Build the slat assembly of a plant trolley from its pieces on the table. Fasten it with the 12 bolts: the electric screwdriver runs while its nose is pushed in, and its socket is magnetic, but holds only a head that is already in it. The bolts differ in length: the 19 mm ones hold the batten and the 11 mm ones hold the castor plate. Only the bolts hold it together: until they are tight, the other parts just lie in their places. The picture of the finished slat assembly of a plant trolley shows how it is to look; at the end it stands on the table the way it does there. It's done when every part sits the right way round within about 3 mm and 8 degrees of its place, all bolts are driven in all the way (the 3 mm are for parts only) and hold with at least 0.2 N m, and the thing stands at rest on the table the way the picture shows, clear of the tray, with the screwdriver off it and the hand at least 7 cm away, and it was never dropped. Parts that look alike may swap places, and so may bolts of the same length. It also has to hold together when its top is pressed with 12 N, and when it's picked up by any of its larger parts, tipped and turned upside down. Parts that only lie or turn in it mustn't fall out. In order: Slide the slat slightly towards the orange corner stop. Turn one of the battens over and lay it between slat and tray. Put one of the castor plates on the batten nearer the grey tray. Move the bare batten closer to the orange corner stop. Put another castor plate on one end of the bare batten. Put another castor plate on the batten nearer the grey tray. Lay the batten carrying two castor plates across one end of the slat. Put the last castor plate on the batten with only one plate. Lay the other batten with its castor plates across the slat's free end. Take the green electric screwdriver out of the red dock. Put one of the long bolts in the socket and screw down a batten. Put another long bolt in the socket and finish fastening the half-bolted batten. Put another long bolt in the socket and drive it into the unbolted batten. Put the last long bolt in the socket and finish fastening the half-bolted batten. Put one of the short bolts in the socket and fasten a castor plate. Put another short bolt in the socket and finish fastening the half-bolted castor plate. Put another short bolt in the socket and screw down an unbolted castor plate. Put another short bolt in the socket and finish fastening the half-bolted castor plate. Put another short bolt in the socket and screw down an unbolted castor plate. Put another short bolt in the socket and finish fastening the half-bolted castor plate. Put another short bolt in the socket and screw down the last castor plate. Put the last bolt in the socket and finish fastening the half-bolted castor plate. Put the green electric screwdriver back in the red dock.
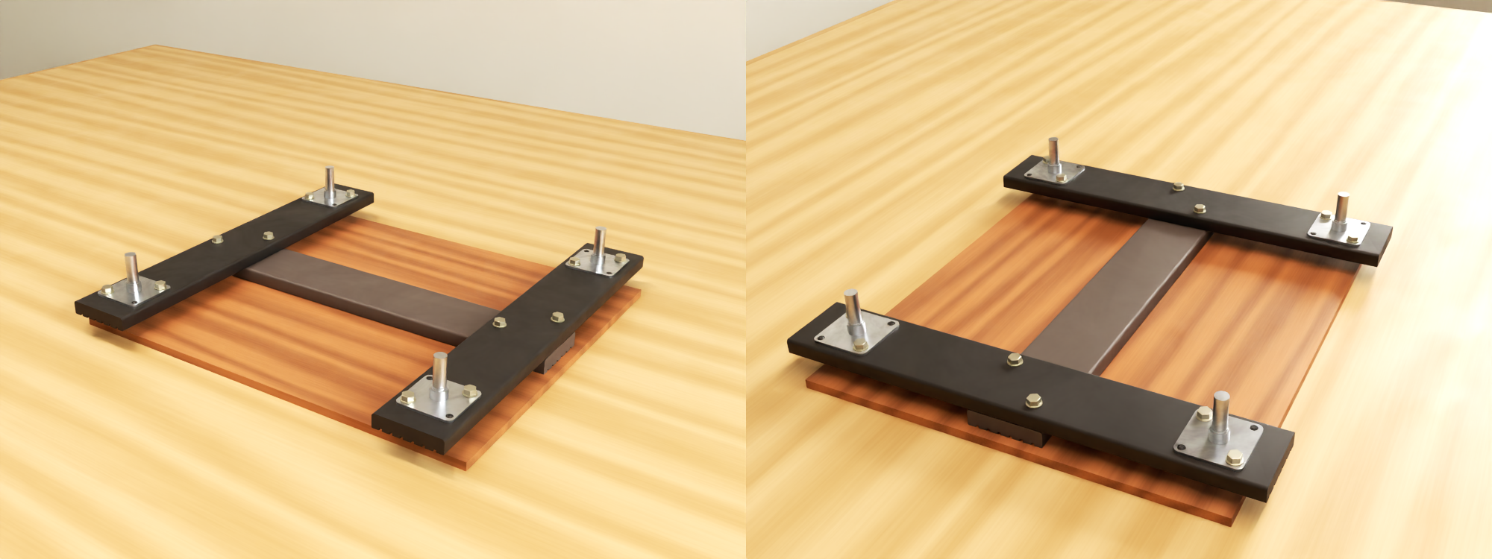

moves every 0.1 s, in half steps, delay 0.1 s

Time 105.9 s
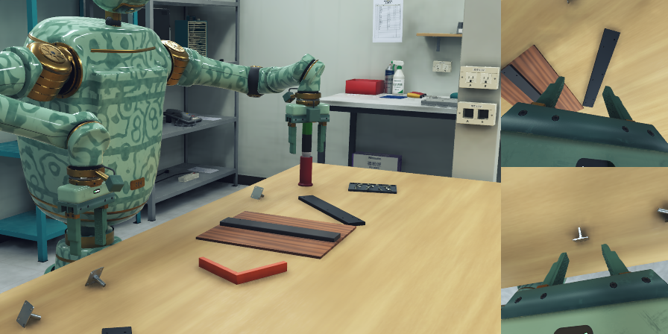C511 R424602577500600501455501411062e358522562 L539577725501600499593500537072e505536788

L464426473
L471440476
L479456482
L486472490
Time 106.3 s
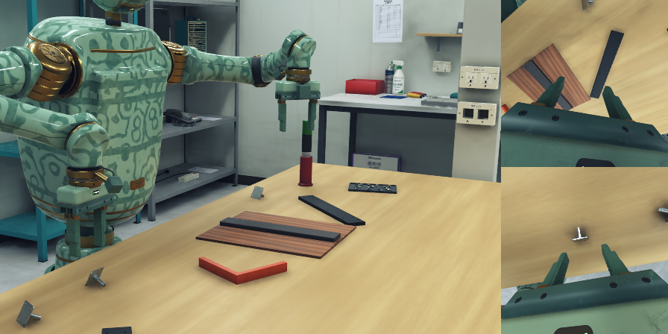C511 R424602577500600501455501411062e358522562 L532562719500600499593500537072e508528785

L493488497
hold
hold
hold
hold
